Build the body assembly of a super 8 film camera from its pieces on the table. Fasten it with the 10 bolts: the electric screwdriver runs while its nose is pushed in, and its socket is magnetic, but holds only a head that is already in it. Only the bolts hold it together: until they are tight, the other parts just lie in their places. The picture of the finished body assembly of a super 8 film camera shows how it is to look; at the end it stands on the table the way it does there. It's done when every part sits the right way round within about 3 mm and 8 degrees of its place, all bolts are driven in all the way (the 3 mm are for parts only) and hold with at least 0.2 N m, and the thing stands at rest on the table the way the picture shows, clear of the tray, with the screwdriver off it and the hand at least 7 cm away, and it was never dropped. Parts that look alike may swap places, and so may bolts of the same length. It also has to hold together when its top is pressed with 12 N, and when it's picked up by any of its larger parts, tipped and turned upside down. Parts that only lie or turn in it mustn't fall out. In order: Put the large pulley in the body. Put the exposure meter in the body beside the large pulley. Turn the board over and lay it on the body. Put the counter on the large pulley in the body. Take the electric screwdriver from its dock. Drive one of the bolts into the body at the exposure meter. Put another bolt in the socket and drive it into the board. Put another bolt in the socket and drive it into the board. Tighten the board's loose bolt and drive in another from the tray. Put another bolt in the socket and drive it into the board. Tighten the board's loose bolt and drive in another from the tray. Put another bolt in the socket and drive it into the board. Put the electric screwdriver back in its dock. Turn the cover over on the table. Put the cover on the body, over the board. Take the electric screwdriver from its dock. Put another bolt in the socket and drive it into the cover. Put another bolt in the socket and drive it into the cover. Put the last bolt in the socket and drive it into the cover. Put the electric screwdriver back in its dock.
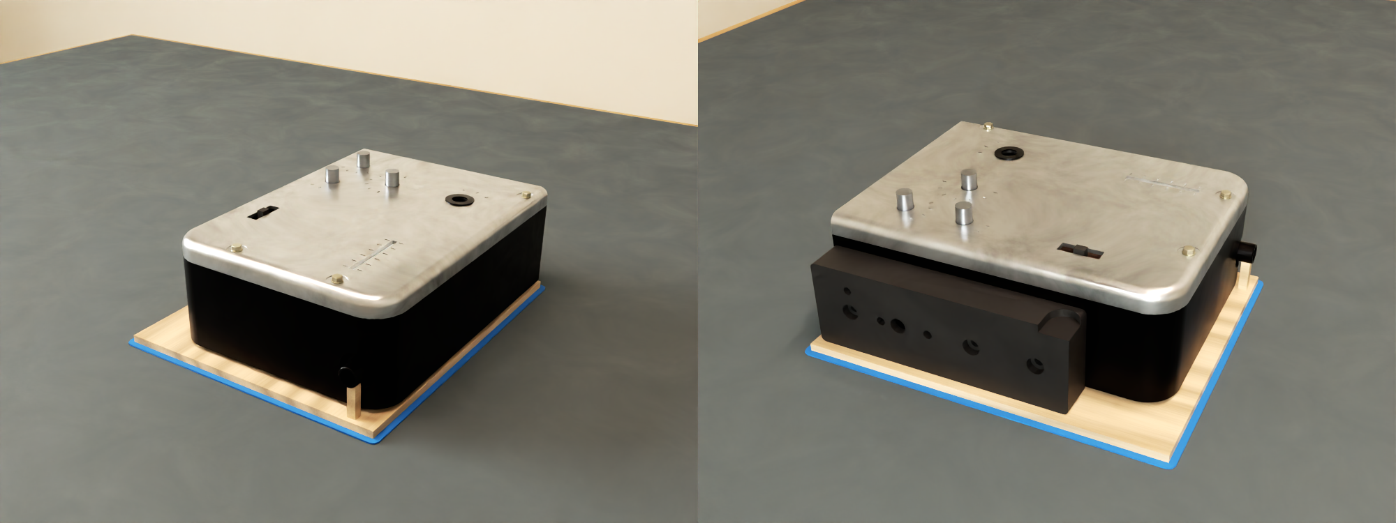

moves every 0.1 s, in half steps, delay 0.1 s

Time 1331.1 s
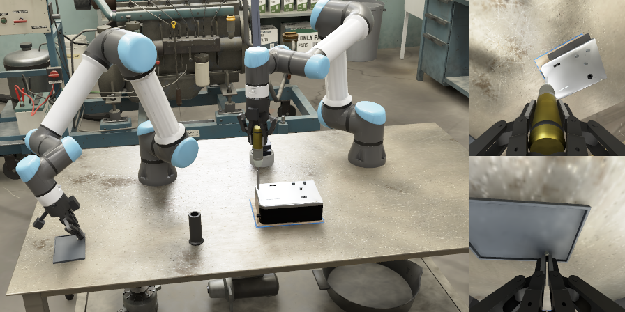C525 R371755649539592511472500596002 L515695692500600499593499463037

L501500498
L498502499
L497502500
hold
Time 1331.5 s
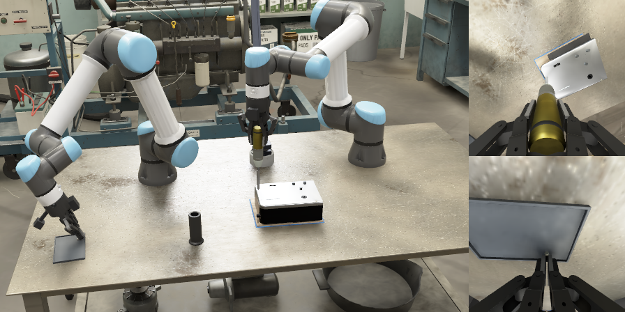C525 R371755649539592511472500596002 L515695692500600499593499463037

L500502503
hold
L502500501
hold
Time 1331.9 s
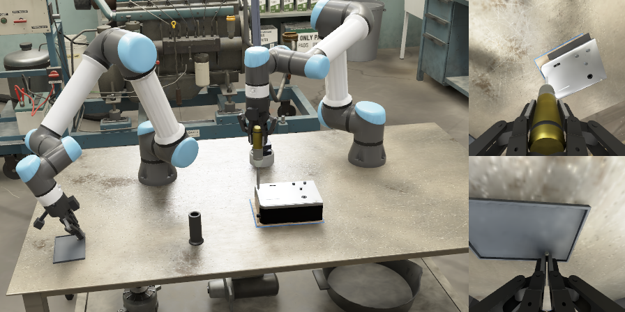C525 R371755649539592511472500596002 L515695692500600498593499463037

L500502500
L498502499
hold
hold
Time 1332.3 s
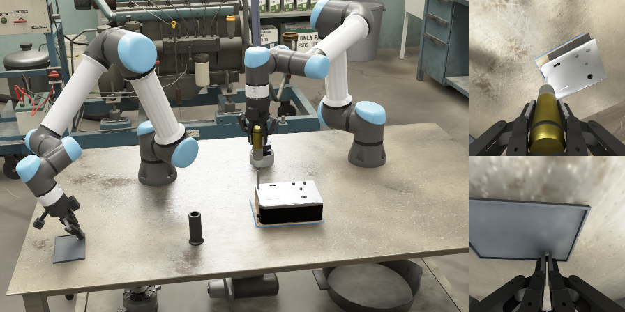C525 R371755649539592511472500596002 L515695692501600499593499463037

hold
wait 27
L500506500
L500508500
L500508500
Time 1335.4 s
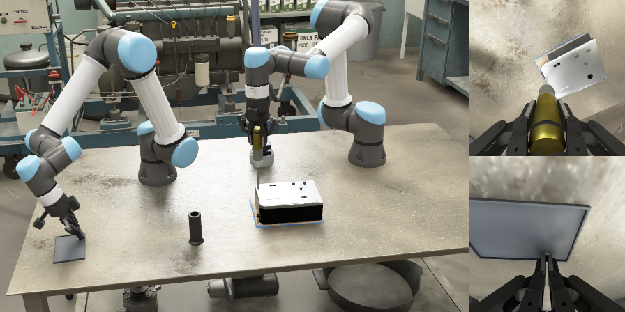C525 R371755649539592511472500596002 L515696692500600499593499463037

L500508500
hold
hold
hold
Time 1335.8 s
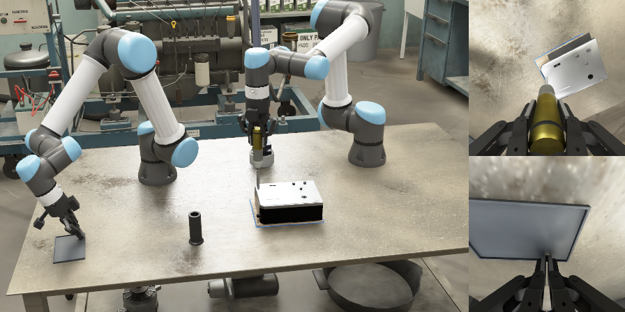C525 R371755649539592511472500596002 L515696692501600499593499463037

hold
hold
hold
hold
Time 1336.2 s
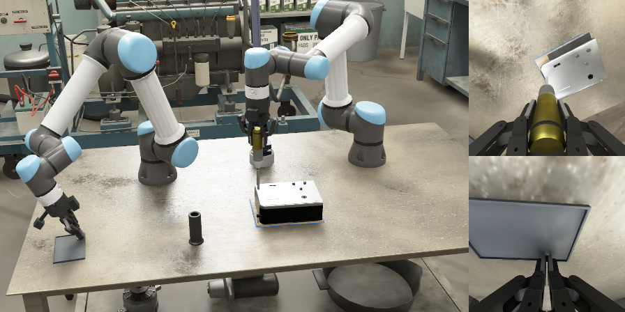C525 R371755649539592511472500596002 L515696692500600499593499463037

L500506500
hold
hold
L500506500
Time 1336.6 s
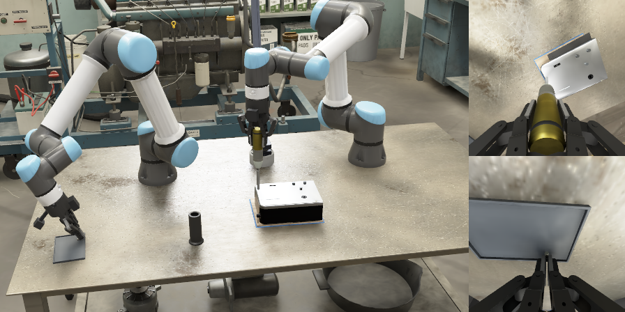C525 R371755649539592511472500596002 L515696692500600499593499463037

hold
hold
L500506500
hold
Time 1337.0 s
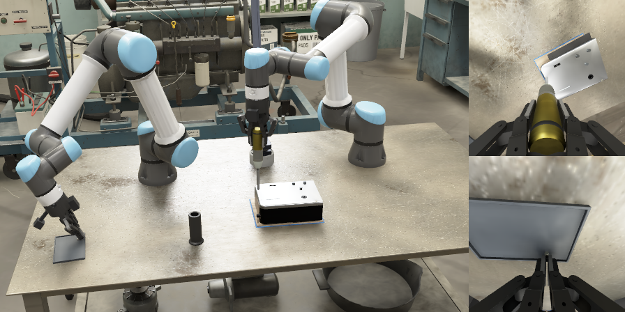C525 R371755649539592511472500596002 L515696692500600499593499463037

hold
L500506500
hold
hold
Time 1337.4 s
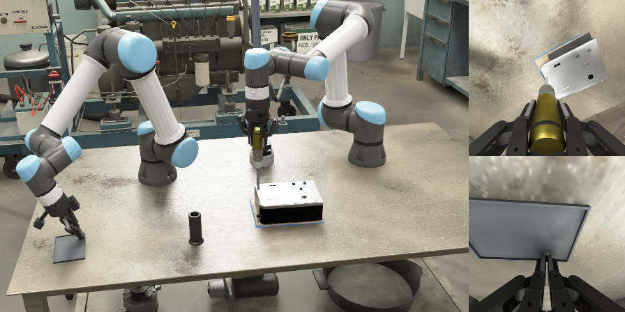C525 R371755649539592511472500596002 L515696692500600499593499463037

L500506500
hold
hold
hold
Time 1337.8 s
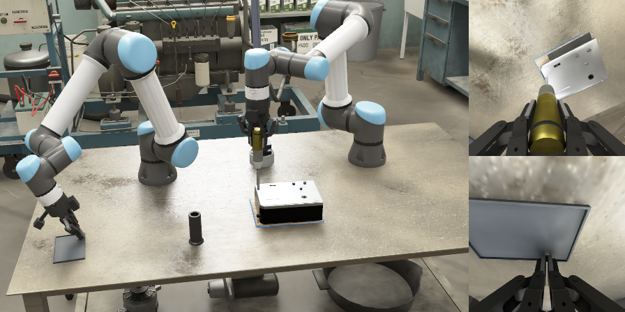C525 R371755649539592511472500596002 L515696692500600499593499463037

L500506500
hold
hold
hold
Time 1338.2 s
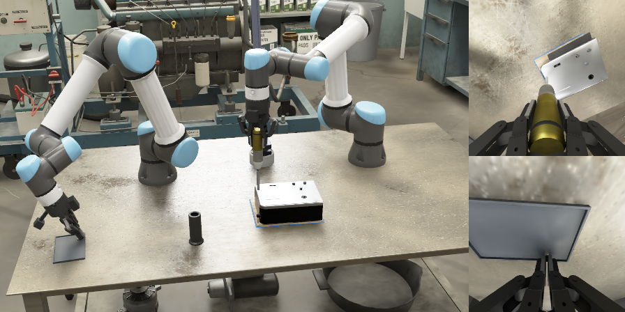C525 R371755649539592511472500596002 L515697692500600499593499463037

L500506500
hold
hold
L500506500
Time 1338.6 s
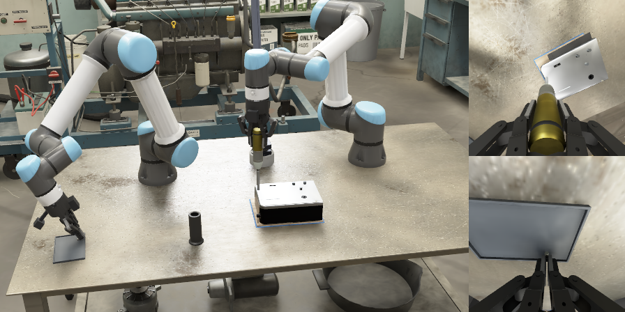C525 R371755649539592511472500596002 L515697692500600499593499463037

hold
hold
hold
hold
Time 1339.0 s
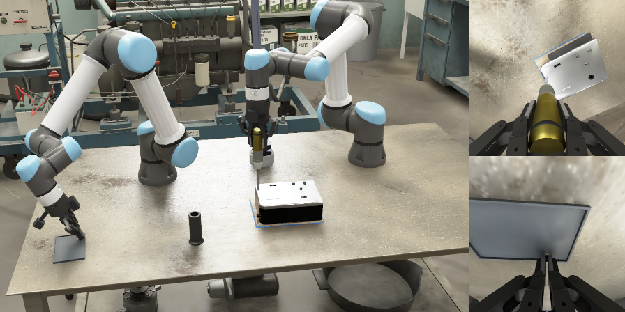C525 R371755649539592511472500596002 L515697692500600499593499463037

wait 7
L500502500
L500492503
L502478504
L503460502
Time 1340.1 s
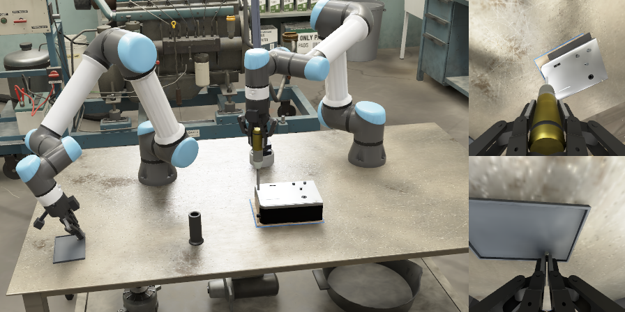C525 R371755649539592511472500596002 L515696692500600498593499463037

L503448500
L501456498
L500470497
hold
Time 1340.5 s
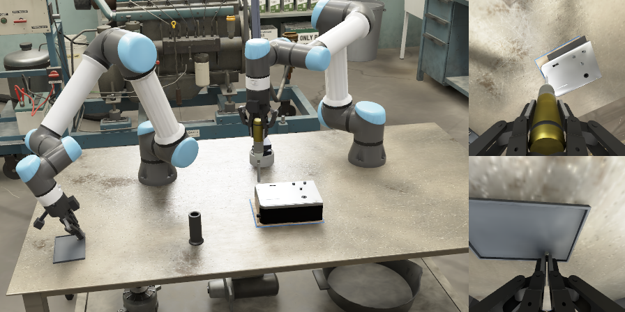C525 R371755649539592511472500596002 L515687692500600499593499463037

L500496500
hold
hold
hold
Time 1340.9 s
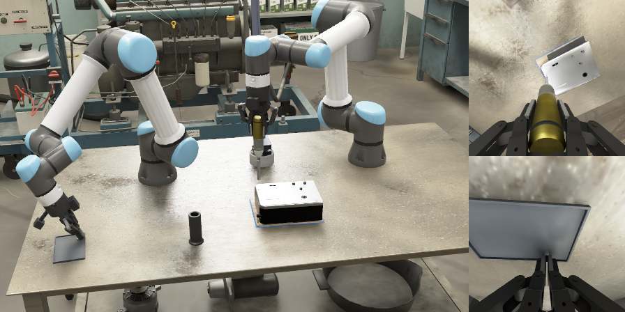C525 R371755649539592511472500596002 L515686692500600499593499463037

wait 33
R500498503
R500484503
R505472504500508503500
R524470508502526514500
R546480513504544524500
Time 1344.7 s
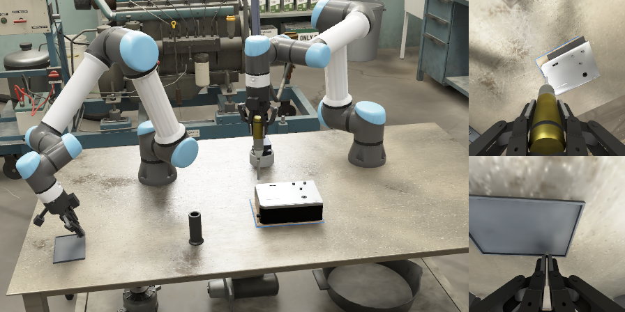C525 R371752650538592510474500597002 L515686692501600499593499463037

R558486517505556529500
R564492522507562530500
R564494524506564532500
R566496526506564532500
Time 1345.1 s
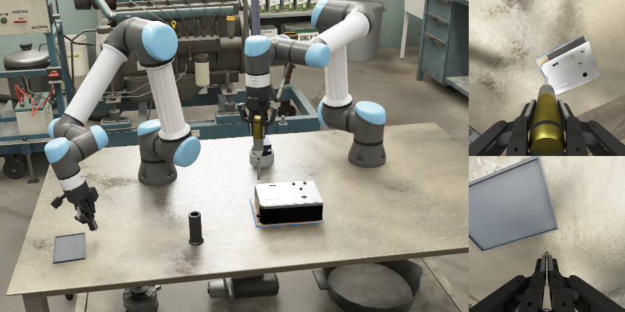C525 R383748653522598502514494599002 L515686692501600499593499463037

R567498524507564530500
R569502525512564527500 L496498499
R570502527519564525500 L481498498500496500500
R572500528523564520500 L462500496500494500500
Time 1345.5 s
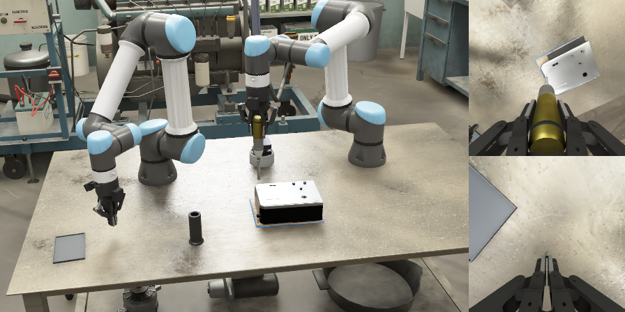C525 R400748659498600505564498577002 L515686692501600499593499463037

R572498528527566514500 L440502492500490500500
R572496528530566510500 L420502489502486501500
R570492527533564510500 L410502489502484501500
R569492525531564509500 L409502488499484502500
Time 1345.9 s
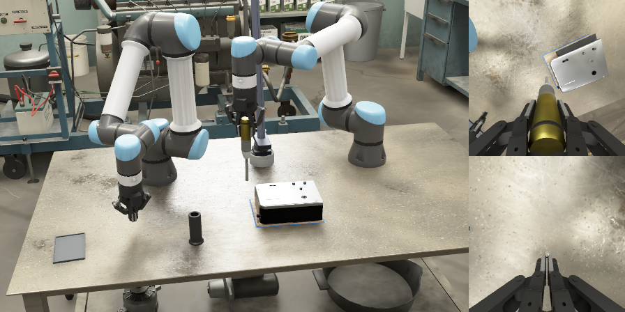C525 R415747665494596526593496537002 L500687690501600499596499471037

R570492527532566507500 L407502489499484502500
R573492526533566503500 L411500492499484502500
R572492528532566494500 L423504491502486501500
R569492528530566488500 L443510492500490503500
